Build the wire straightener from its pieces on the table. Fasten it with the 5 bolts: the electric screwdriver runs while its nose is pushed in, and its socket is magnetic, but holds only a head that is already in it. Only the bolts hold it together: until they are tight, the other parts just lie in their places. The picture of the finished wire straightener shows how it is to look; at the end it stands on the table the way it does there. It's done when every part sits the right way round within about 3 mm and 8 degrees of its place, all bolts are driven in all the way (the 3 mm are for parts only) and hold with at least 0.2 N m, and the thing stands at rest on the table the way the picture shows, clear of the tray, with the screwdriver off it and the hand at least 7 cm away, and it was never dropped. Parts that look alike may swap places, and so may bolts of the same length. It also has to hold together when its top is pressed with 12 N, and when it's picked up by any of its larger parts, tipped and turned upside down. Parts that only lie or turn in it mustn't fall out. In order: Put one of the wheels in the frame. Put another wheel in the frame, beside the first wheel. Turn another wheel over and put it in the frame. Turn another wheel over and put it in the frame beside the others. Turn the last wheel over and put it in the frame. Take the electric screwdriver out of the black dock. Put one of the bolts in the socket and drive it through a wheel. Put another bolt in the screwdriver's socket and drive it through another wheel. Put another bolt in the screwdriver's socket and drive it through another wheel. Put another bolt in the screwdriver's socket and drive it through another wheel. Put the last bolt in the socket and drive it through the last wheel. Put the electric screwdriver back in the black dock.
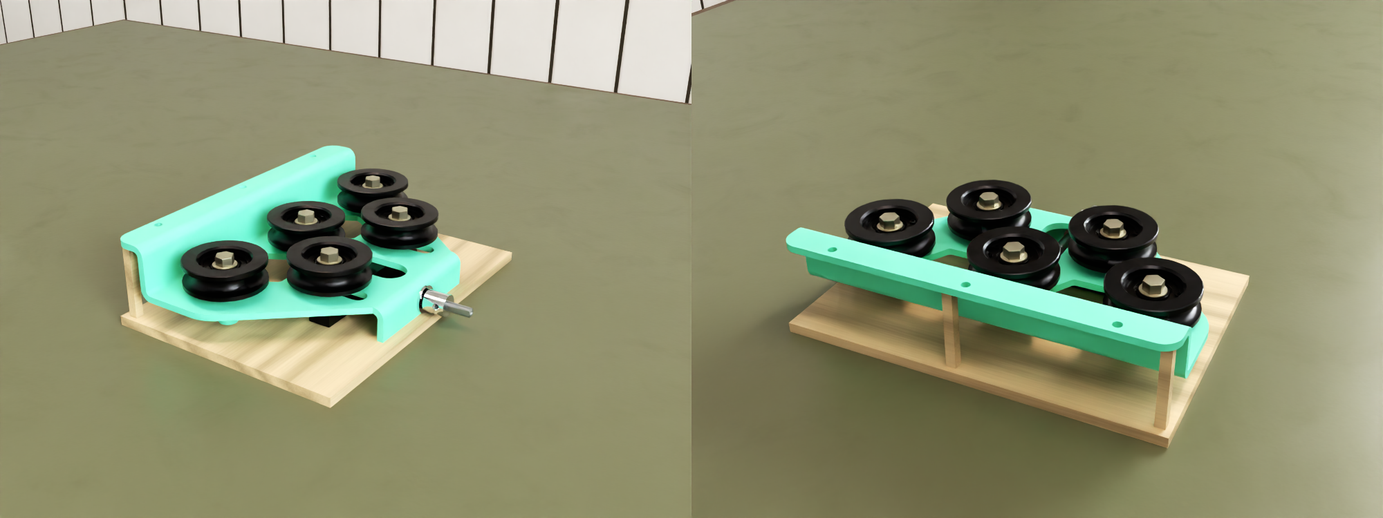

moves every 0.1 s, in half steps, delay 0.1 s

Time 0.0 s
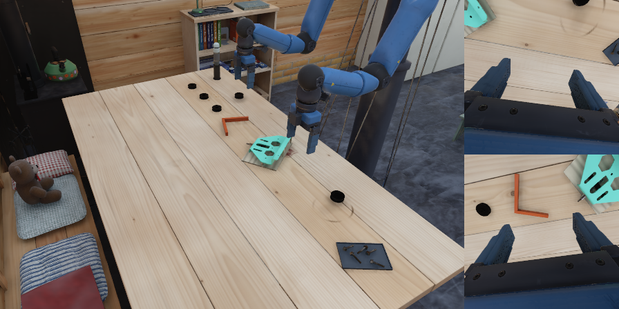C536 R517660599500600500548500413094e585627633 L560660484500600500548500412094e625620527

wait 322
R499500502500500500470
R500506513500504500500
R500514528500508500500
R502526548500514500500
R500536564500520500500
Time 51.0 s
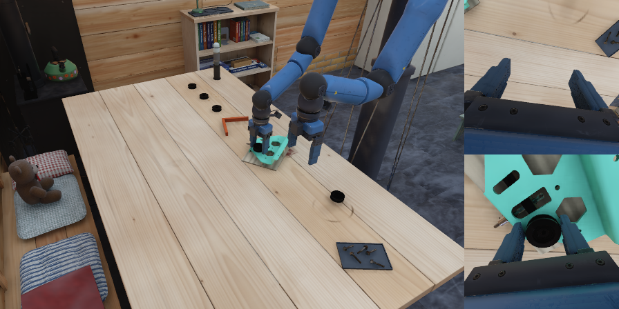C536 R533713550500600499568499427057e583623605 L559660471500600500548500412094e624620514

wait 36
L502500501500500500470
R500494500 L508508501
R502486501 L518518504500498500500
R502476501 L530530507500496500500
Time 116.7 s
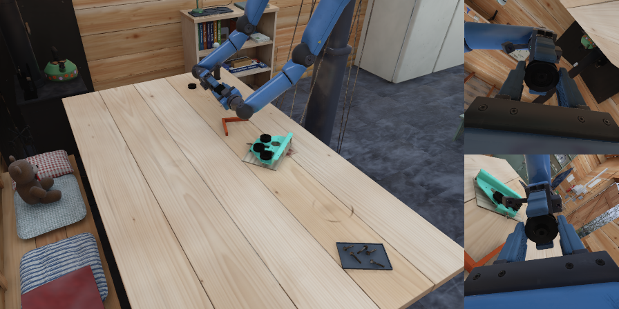C536 R490675614548500412456413477049e520623681 L488676618451501587425550457049e575623585

hold
hold
hold
hold
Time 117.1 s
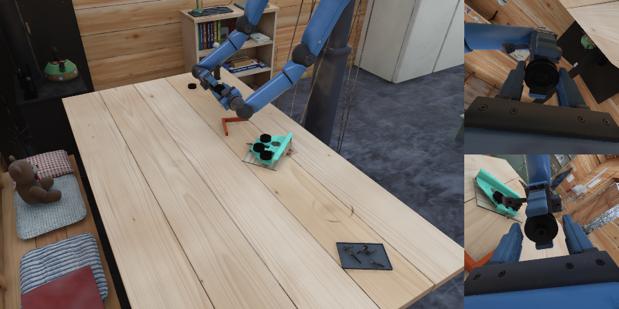C536 R490676614548500412456413477064e520623681 L488676618451501587425550457049e575623585

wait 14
R499498502 L503498499
R493498512 L507498488
R486500527 L513500475
R476502549503498503500 L525504460496500499500
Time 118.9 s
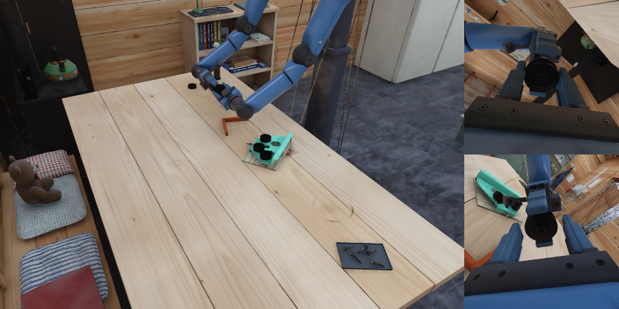C536 R489675615547500412456413477064e520622682 L489676616451501587425550457049e576624585

R469506567507500505500 L536508449489500494500
R468518575520500510500 L542514450477498487500
R471528579533500514500 L548518452467498479500
R471534585538502518500 L556524446460498475500
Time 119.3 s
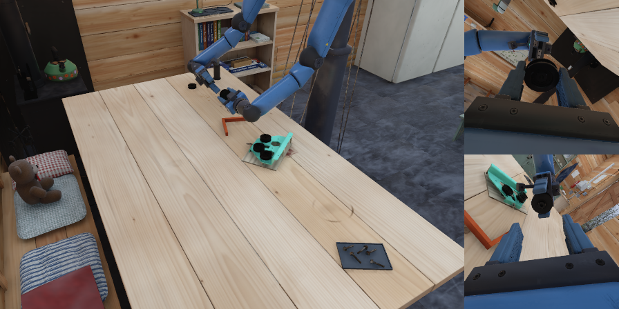C536 R483678629547508412460414470064e516621687 L496678606451512586428550452049e585627585

R469536589540502519500 L563526438455498473500
R465538587542502520500 L563530434453498472500
R462538586544502520500 L563534434451498471500
R462538586544502520500 L564534430449498470500
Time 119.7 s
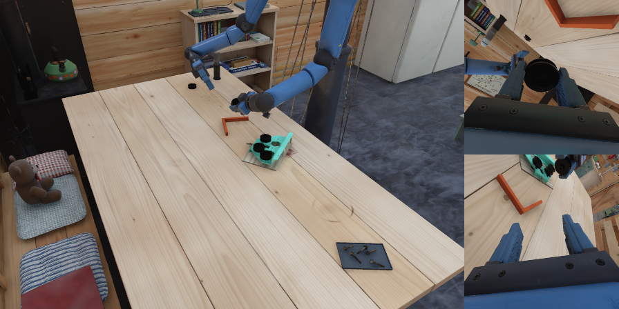C536 R475685648542540419471421446064e520623692 L510684593456549575439545435049e599630590

R461538588544502520500 L568530427450498469500
R462536590544502520500 L569528428452498469500
R462534590543500522500 L569526428451498471500
R460534592543500522500 L572524426451498471500
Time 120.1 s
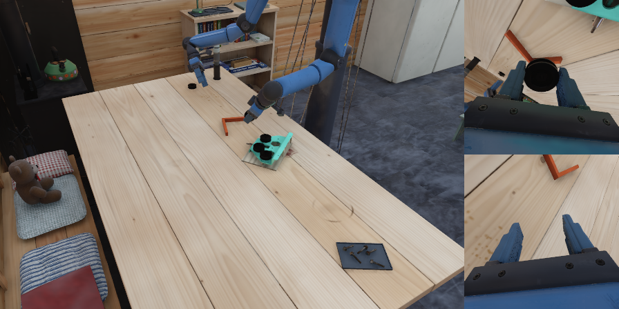C536 R466694668532570436481439423064e521624695 L525691577470582549449530419049e606631595

R459534594544502520500 L571522424451496471500
R458534595544502520500 L562518431457498473500
R460532596544502520500 L551516444462500475500
R461528594542502520500 L540524455471500481500
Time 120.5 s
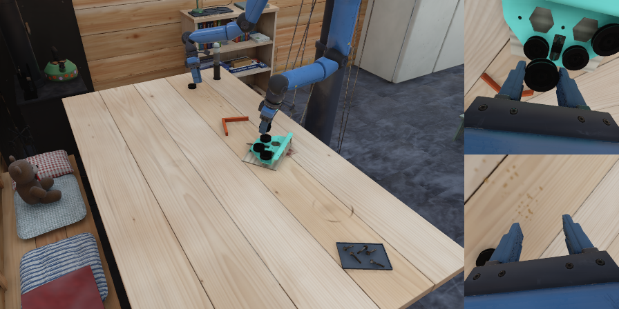C536 R457701688519591462488464408064e521623697 L540695561489598517456510411049e611631598

R463524589539502521500 L530530466479498488500
R470520576534502517500 L517530483488500493500
R476516559527500512500 L506526496494500498500
R482510542520500510500 L503514499498500499500
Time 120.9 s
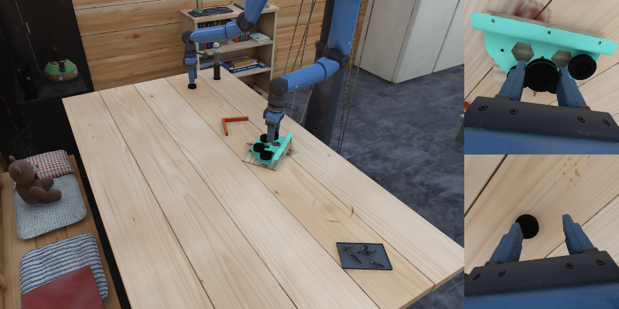C536 R449707708505599489490489401064e520623698 L547702554499600501457500410049e612631599

R488506526514500507500
R496504511
R499500504
hold
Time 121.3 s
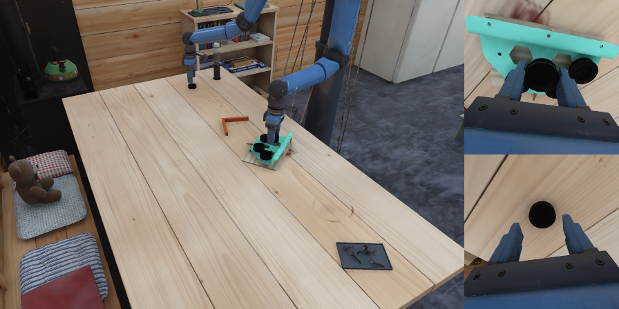C536 R446709714500600500490500400064e520623699 L547704553500600500457500410049e612631599

L499500502
hold
L500498500
hold
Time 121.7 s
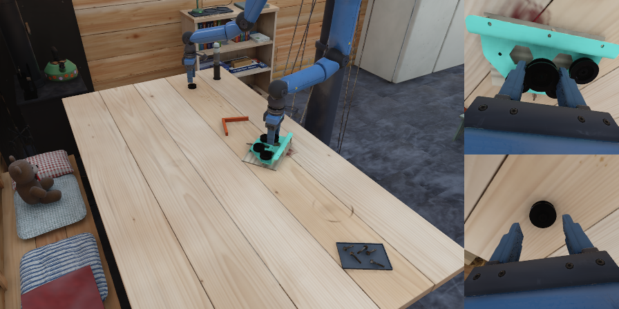C536 R446708714500600500490500400064e520623699 L547704554500600500457500410049e612631599

hold
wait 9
L500508500
L500522500
L500530500
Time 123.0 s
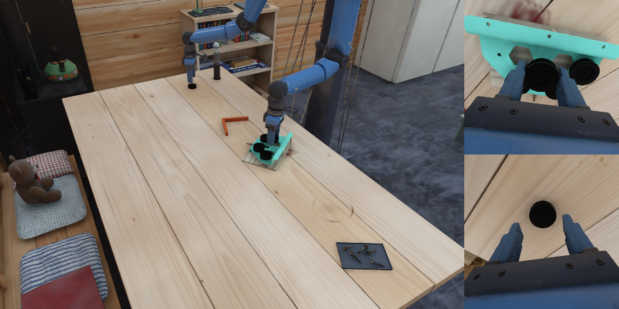C536 R446708714500600500490500400064e520623699 L547705554500600500457500410049e612631599

L502534501
L502530501
L502518501
L500508500
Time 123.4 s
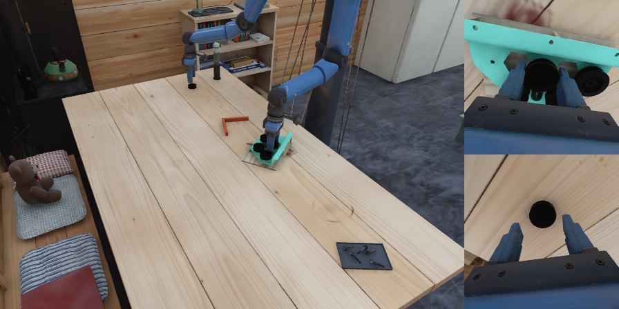C536 R446708714500600500490500400064e520623699 L547712554500600500457500410049e610631598

L500502500
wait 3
L502500501500500500514
L502500501500500500508
hold
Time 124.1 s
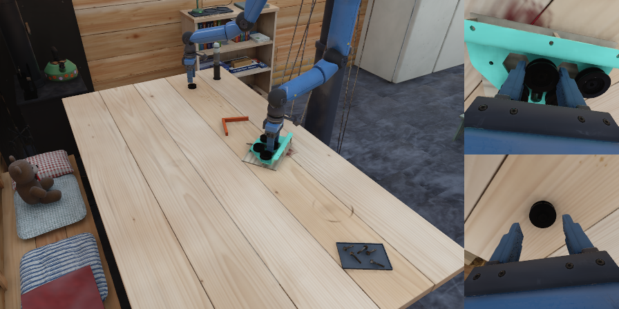C536 R446708714500600500490500400064e520623699 L548713554499600500457499410049e610631598

hold
hold
hold
hold
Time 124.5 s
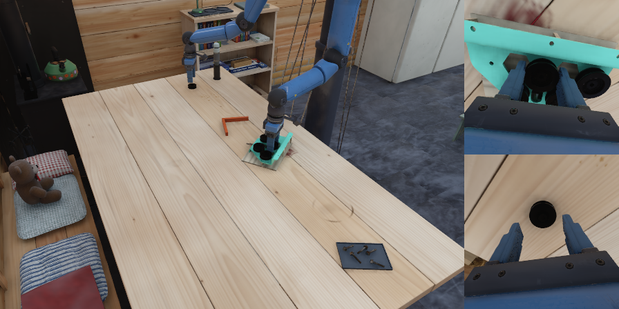C536 R446708714500600500490500400064e520623699 L548713554499600500457499410049e610631598

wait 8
L500500500
hold
hold
hold
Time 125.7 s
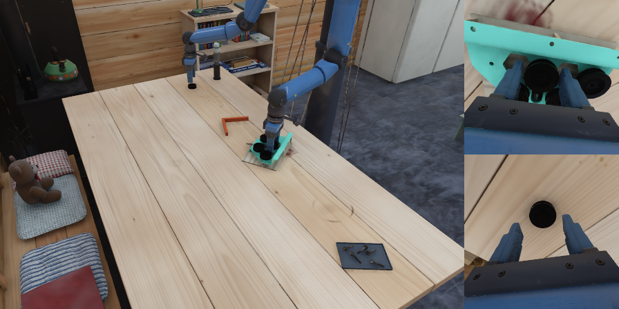C536 R446708714500600500490500400064e520623699 L548713554500600500457500410057e610631598

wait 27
R501502498
R503514499
R503524499
R501532498
R499536497
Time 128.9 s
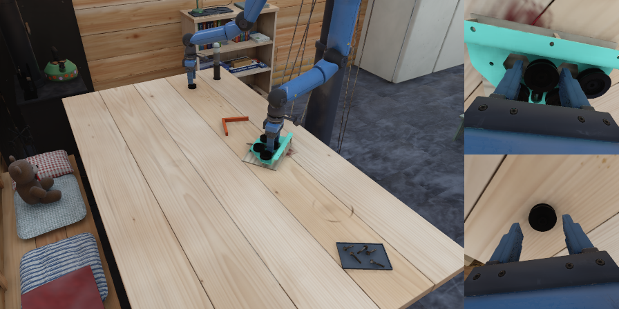C536 R447712714500600500490500400064e519622699 L548713554499600500457500410057e610631598

R500530500
R500520500
R500512500
R500508500
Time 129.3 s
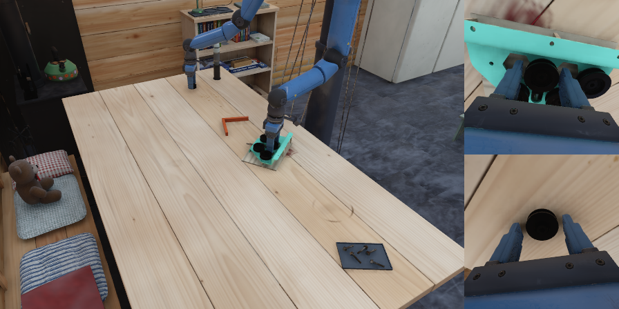C536 R447718714500600500490500400064e515620699 L548713554500600500457500410057e610631598

hold
hold
R500500500500500500476
hold
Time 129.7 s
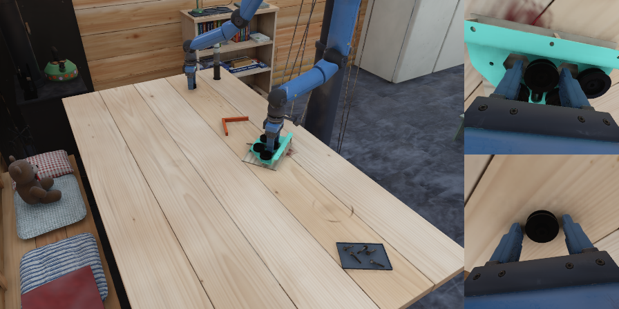C536 R446719714500600500490500400064e514620700 L548713554499600500457500410057e610631598

hold
hold
hold
hold
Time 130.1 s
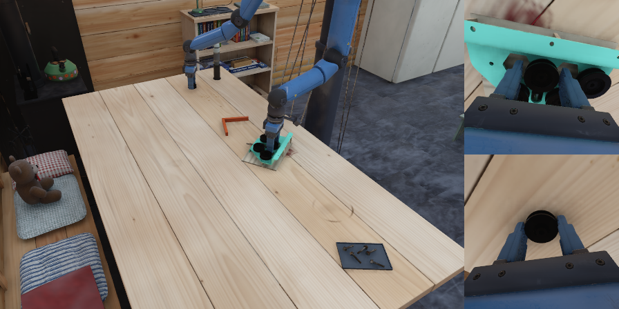C536 R446719714500600500490500400049e514620700 L548713554500600500457500410057e610631598

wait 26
R502490501 L500492500
R502474501 L500478500
R502452494498500499500 L500458500
R508432484494500498500 L499438502
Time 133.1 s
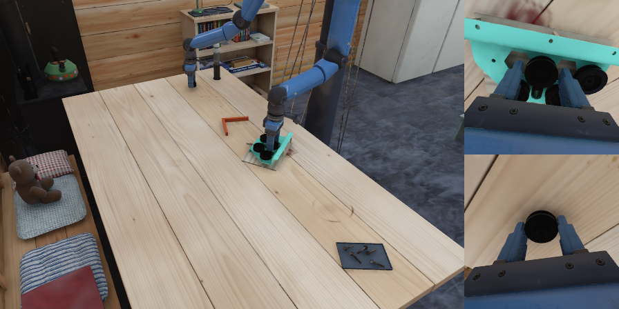C536 R447716714500600499490499400049e516621699 L547710554500600500457500410057e611631598

R519432460484500492500 L490432511507500505506
R533448429471500485500 L474442529519502511500
R539464408464498482500 L457458546532502518500
R541472400460496481500 L442472558540502523500
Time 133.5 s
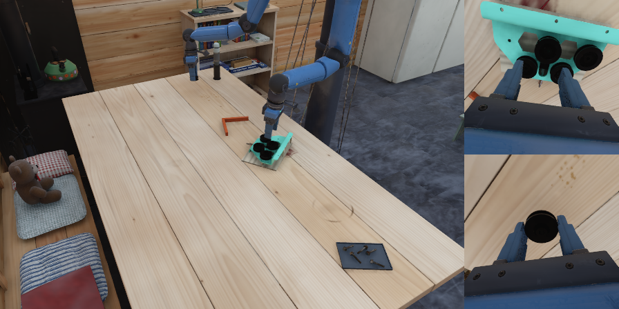C536 R452703702507598484489485402049e523624697 L543696558493599509456505410063e612631599

R541474400458498480500 L433476565545502527500
R539474399458498480500 L432476569551504530500
R542474398458498480500 L431476572553504530500
R542470398458498480500 L430472574552502532500
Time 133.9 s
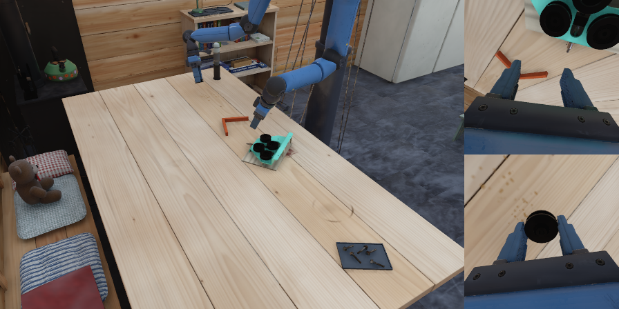C536 R461697680522587456487458410049e525625695 L529691573474586543450526417063e608631596

R542468398458498480500 L430470574552502532500
R545470397459498478500 L430470574554502533500
R546470398457498478500 L429468572552502532500
R542466403456498480500 L431468566550502531500
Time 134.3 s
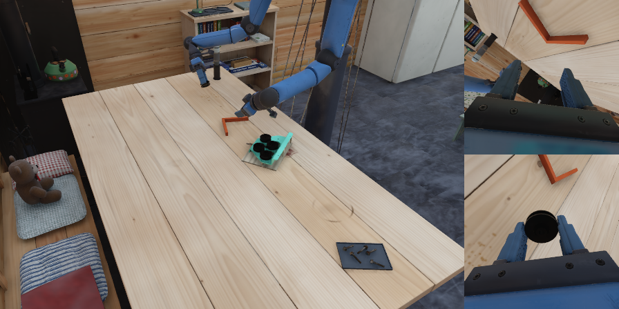C536 R471690657535565433480435426049e526625693 L513684589458555572440543432063e602630591

R540466404458498480500 L435470559549502529500
R540466404458500480500 L444472552544502525500
R541466406458500480500 L454478543535500521500
R542464411458498480500 L464482534528500517500
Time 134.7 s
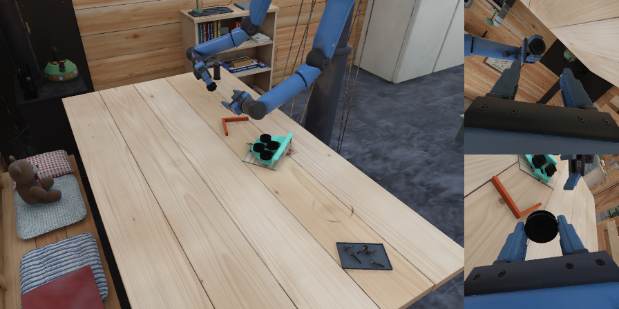C536 R481683636544536417470419449049e526626689 L499678602452518586429550450063e590628586

R538466416462498482500 L474486524521500512500
R532472426468500484500 L483492517514500509500
R523480443475500487500 L492496510507500505500
R516486461484500492500
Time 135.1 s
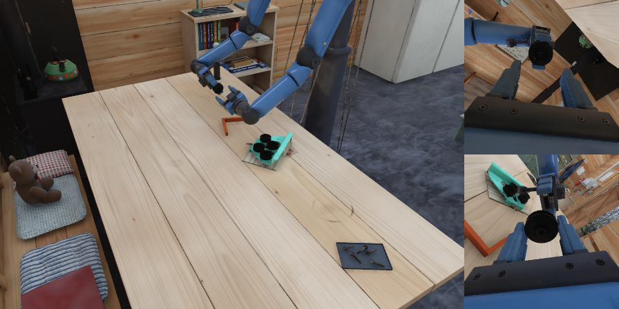C536 R489677619548507412459413471049e523624684 L494676607451501587424550457063e579625582

R510492478491500495500
R505496491
hold
hold
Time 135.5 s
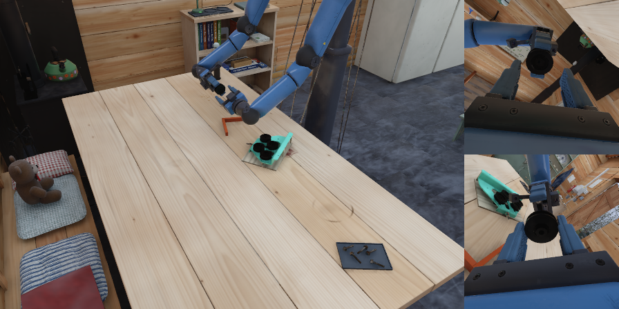C536 R491675615548500412456413476049e521623681 L494675607451501587424550457063e579624582

L500500500502500501500
hold
L500498500500500500500
hold
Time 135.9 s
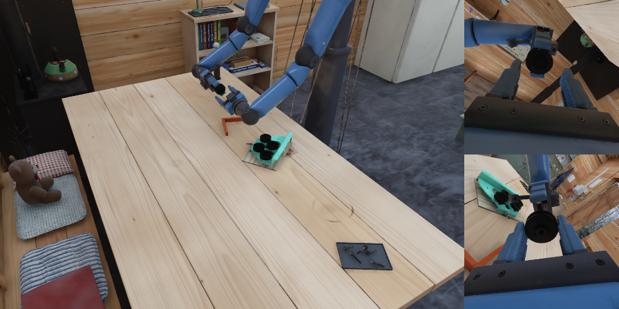C536 R491675615548500412456413476049e521623682 L494676607451500587424550458063e578624582

hold
hold
hold
hold
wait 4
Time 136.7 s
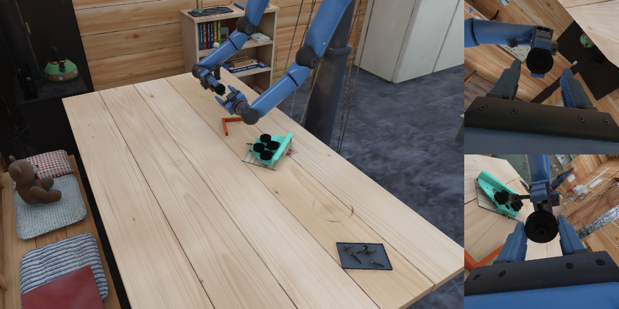C536 R491675615548500412456413476049e521623682 L494675607451500587424550457063e578624582

hold
L499500502
L498500510
L495500519
L490498526
L488498532
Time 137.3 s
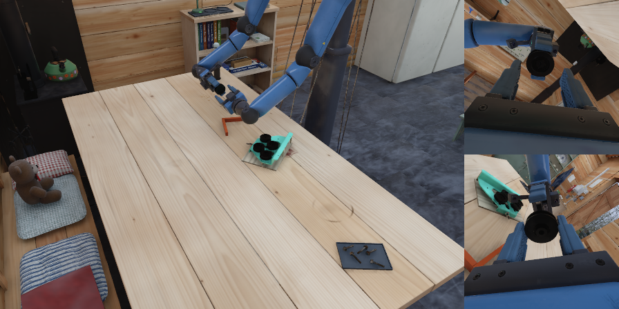C536 R491675615548500412456413476049e521623682 L493676609451500587424550457063e578624583

L486500531
L487498529
L487498523
L492500516
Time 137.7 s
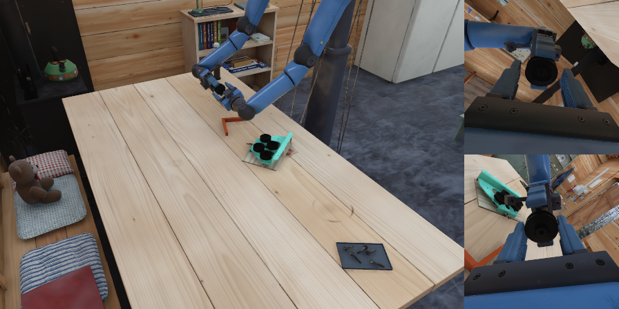C536 R491675615548500412456413476049e521623682 L490675616451500587424550457063e577624585

L497500509
hold
hold
L500500500500500500476
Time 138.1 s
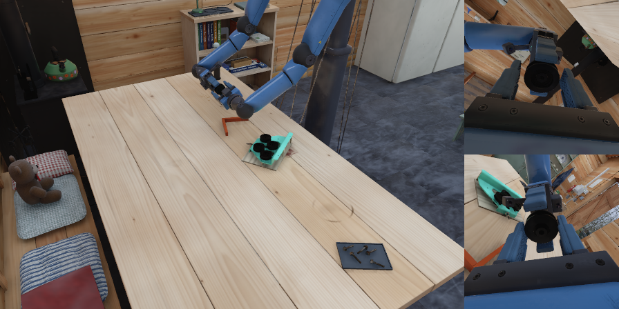C536 R491675615548500412456413476049e521623682 L489675618451500587424550457063e576624586

hold
L500498500
hold
hold
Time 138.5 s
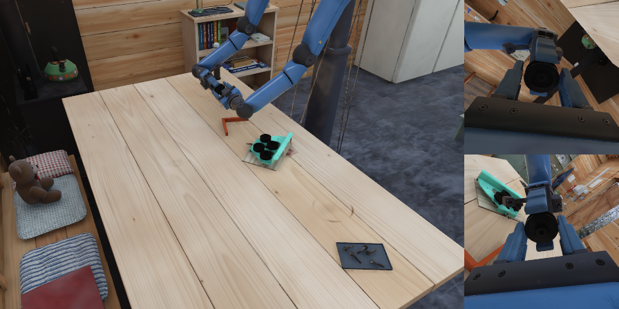C536 R491675615548500412456413476049e521623682 L489675618451500587424550457050e576624586

hold
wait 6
R500498500498500499515
hold
hold
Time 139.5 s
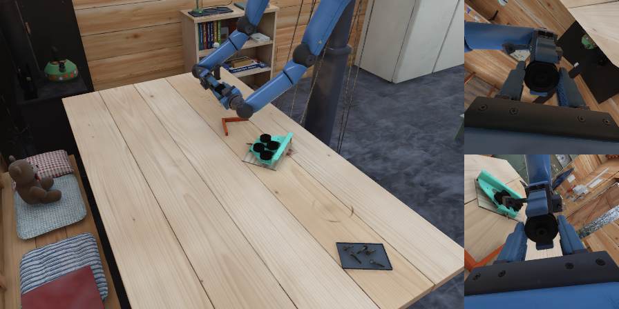C536 R491675615548500412456413476049e521623681 L489675618451501587425550457049e576624586

R502500501
hold
hold
hold
hold
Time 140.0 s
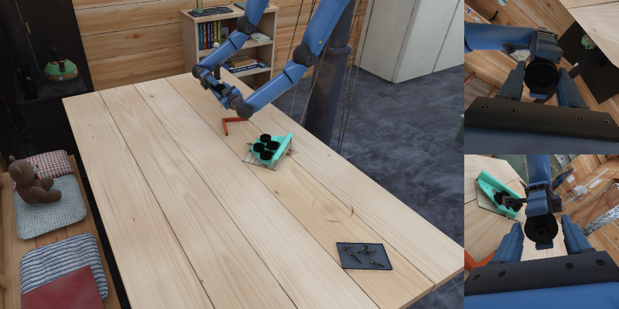C536 R491675615548500412456413476064e521623681 L489675618451501587424550457049e576624586

hold
hold
R500498500
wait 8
R499500504 L504498495
R493500514 L511498481
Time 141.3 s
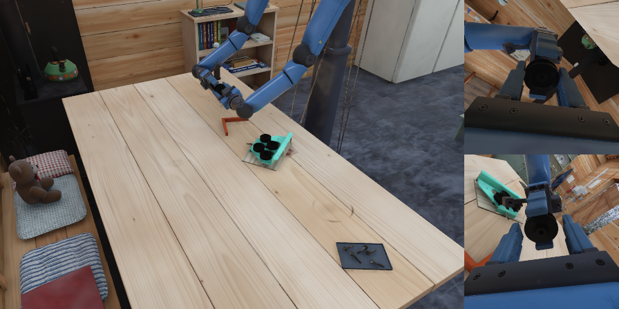C536 R491675615548499412456413476064e521623681 L489675618451501587424550457049e576624586

R487498525 L521502465496500499500
R480498535 L535508458489500494500
R479500539 L547514453481500489500
R486500531 L558522460470498483500
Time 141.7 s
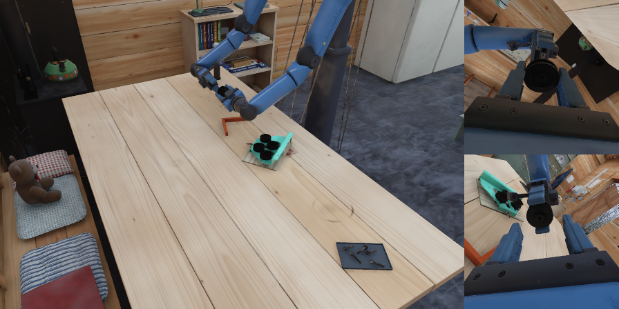C536 R488675620548499412456413477064e517621683 L494676612451505587426550455049e582626585

R490498520 L570528462460498475500
L578530456451496471500
L583532450445496469500
L586534447446498467500
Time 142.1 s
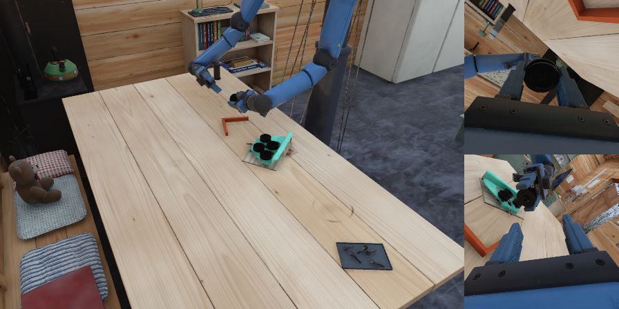C536 R485675625548499412456413477064e513620684 L506681603453533582434548442049e601630592

L585532444447498465500
R500500500 L585532442444498466500
L588534441444498466500
L590532442446496467500
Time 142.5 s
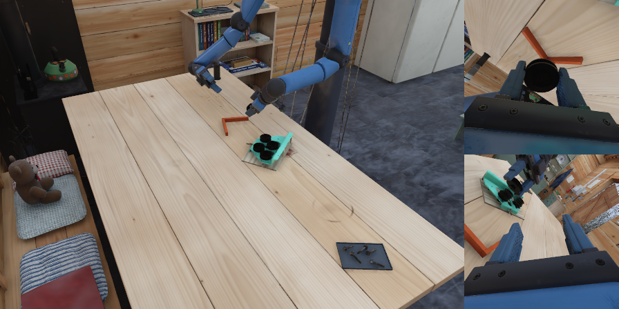C536 R485675625548499412456413476064e513620684 L528689589467578554448532421049e614631600

L587526443448496468500
L579522448452498469500
L568522455458500474500
L556526465467500479500
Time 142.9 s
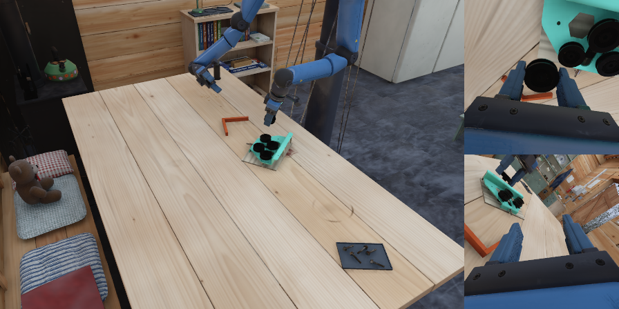C536 R485675625548499412456413476064e514620684 L547696577488598518456511411049e623629605

L539530474475500487500
L520532486488500493500
L503526497497500497500
L498512499
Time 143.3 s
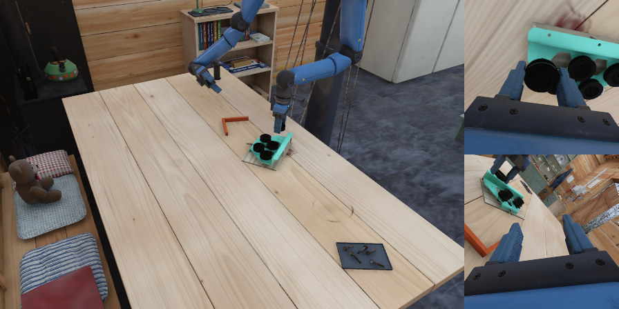C536 R485675625548499412456413476064e514620684 L556701571499600501457500410049e627628605

L500502500
hold
hold
hold
hold
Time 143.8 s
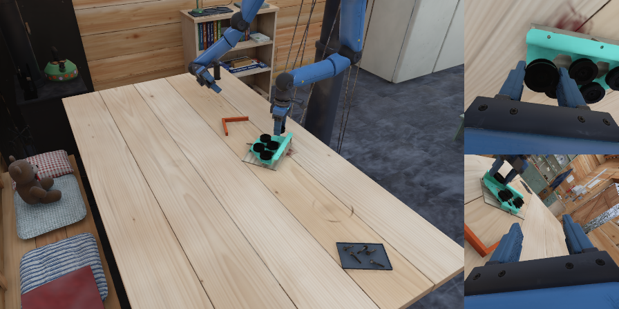C536 R485675625548499412456413476064e514620684 L556704571500600500457500410049e626629605

hold
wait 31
L500504500
L499514502
L499522502
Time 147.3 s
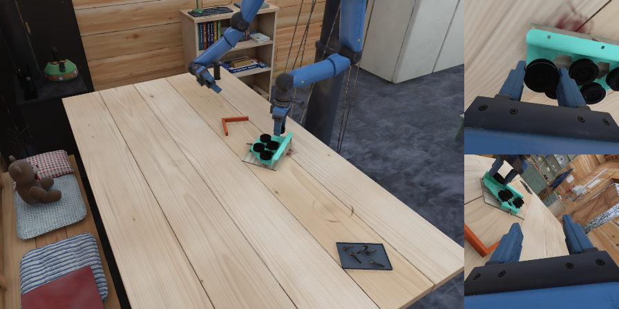C536 R485675625548499412456413476064e514620684 L556705571500600500457500410049e626629605

L500526500
L500526500
L500522500
L500516500
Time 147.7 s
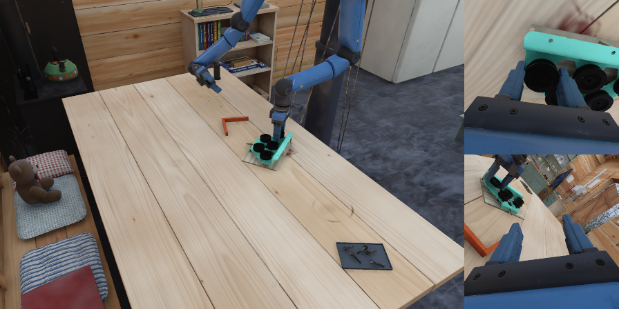C536 R485675625548500412456413476064e514620684 L556711571500600500457500410049e625629604

L501512498
L501506498
hold
hold
hold
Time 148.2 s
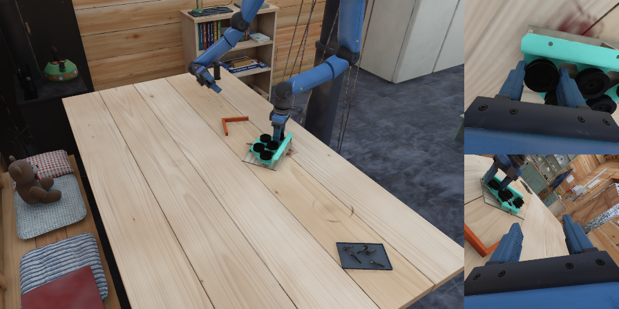C536 R485675625548499412456413476064e514620684 L556713571500600500457500410049e624629604

hold
L501500503500500500514
L499500502500500500508
L500500500
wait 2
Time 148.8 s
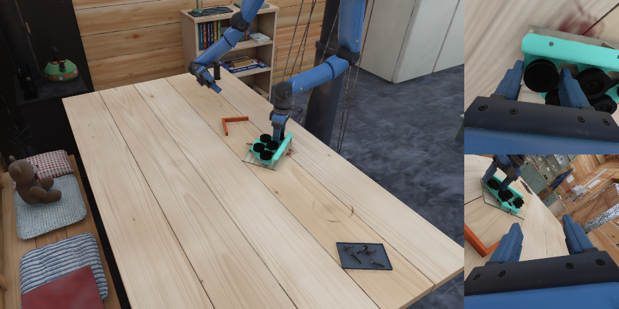C536 R485675625548499412456413476064e514620684 L556713571500600500457500410063e624629604

hold
hold
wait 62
R500498500
R500492500e508498501 L500492500
